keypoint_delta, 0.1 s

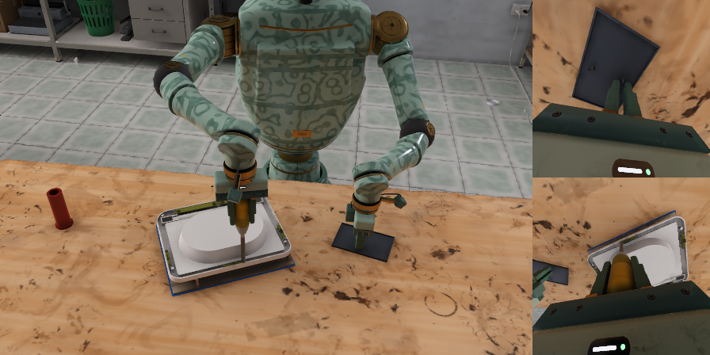R -54 746 840, 0 100 0, -99 0 -14, 33. L 244 913 934, 0 100 1, -17 1 -99, 9. Base. Camera 937, 0 60 80, 100 0 0

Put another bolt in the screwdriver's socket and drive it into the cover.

R500500500468499495533499504 L500507500499499495501499503 B500500500
